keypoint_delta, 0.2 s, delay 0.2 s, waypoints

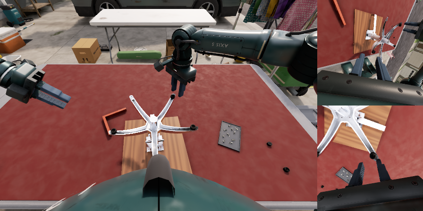R 77 370 426, 0 100 0, -58 0 82, 32. L -296 304 300, 71 71 -1, 71 -71 0, 30. Base. Head 0 47. Camera 602, 0 73 68, 100 0 0

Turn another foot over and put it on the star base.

R576497480496499499502499503 L501499501499502497499501498 B500500500 E503497
